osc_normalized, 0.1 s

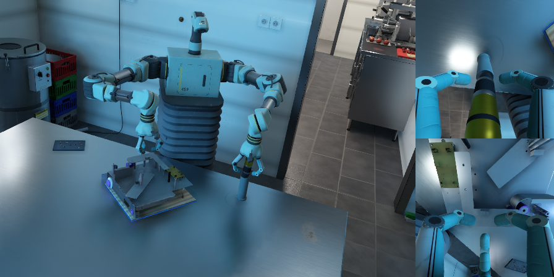R 477 -238 151, -2 3 -100, -8 -100 -2, 36, tips 0 -26 133, 23 13 133, -22 13 133. L 613 181 141, -7 -1 -100, 18 -98 0, 54, tips 0 36 135, 30 -17 134, -30 -17 133. Base. Camera 2014 -315 1025, -87 19 -46, 16 98 11

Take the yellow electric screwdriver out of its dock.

[0.000, 0.000, 0.000, 0.000, 0.000, 0.000, 0.49, 0.000, 0.000, 0.000, 0.000, 0.000, 0.000, 0.000, 0.000, 0.000, 0.000, 0.000, 0.000, 0.000, 0.000, 0.000, 0.32, 0.000, -0.009, -0.009, -0.014, 0.010, -0.010, 0.015, 0.006, -0.012, 0.000, 0.000, 0.000]
